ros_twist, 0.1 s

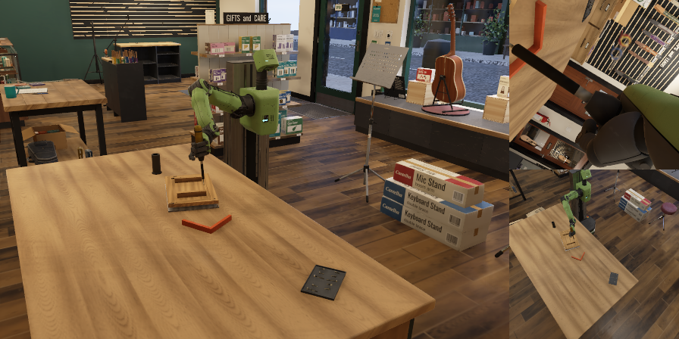R 605 -679 216, 22 -97 -8, 97 22 3, 0, tips 35 64 103, 20 37 68, 6 36 68, -10 33 62. Base. Camera 2139 -1294 750, -81 48 -34, 51 86 1

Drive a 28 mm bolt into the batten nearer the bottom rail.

twist: {linear: {x: 0.057, y: -0.039, z: -0.016}, angular: {x: -0.18, y: 0.12, z: -0.03}}
gripper: {position: 0.000}
thumb: {thumb_x: 0.000, thumb_y: 0.000, thumb_z: 0.000}
index: {index_x: 0.000, index_y: 0.000, index_z: 0.000}
middle: {middle_x: 0.000, middle_y: 0.000, middle_z: 0.000}
ring: {ring_x: 0.000, ring_y: 0.000, ring_z: 0.000}
cmd_vel: {linear: {x: 0.000, y: 0.000}, angular: {z: 0.00}}
